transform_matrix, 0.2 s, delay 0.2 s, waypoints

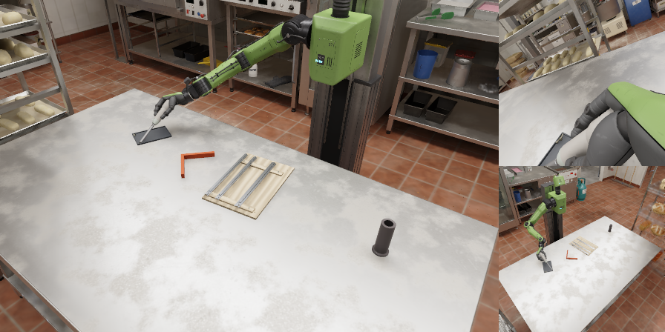R 532 -545 76, 86 4 -51, -1 -99 -10, 21, tips 16 21 124, 24 57 125, 6 58 125, -11 43 56. Base. Camera 1400 640 845, -63 -50 -59, -62 78 0
matrix: 0.513 -0.013 0.859 0.532 -0.093 -0.995 0.040 -0.545 0.854 -0.100 -0.511 0.076; gripper: 0.021; thumb: 0.016 0.021 0.124; index: 0.024 0.057 0.125; middle: 0.006 0.058 0.125; ring: -0.011 0.043 0.056
base: 0.000 0.000 0.000

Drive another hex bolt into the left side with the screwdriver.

matrix: 0.512 -0.049 0.857 0.534 -0.127 -0.992 0.020 -0.540 0.849 -0.119 -0.514 0.079; gripper: 0.007; thumb: 0.018 0.041 0.119; index: 0.022 0.049 0.122; middle: 0.006 0.050 0.121; ring: -0.011 0.044 0.056
